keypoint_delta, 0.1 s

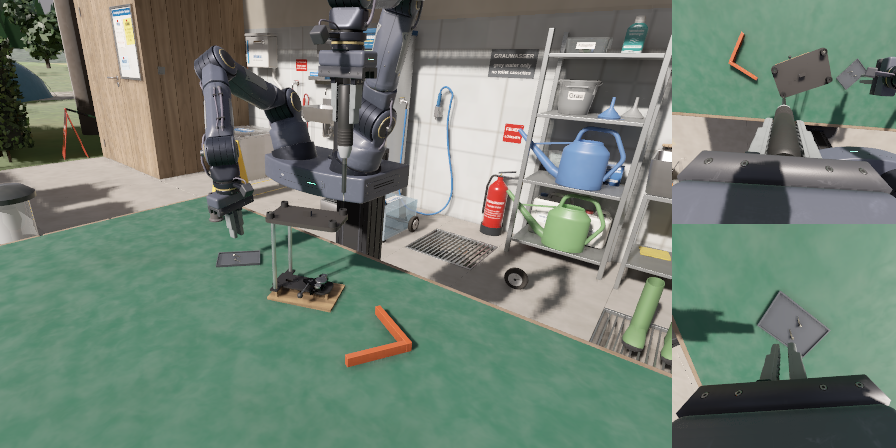R -256 425 984, 8 99 10, -62 13 -77, 11. L 22 97 822, 0 100 1, -75 0 66, 33. Base. Camera 501, 1 37 93, 100 -3 0

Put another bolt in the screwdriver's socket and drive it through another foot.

R508512503479504488490499480 L500499500524500479475500522 B500500500
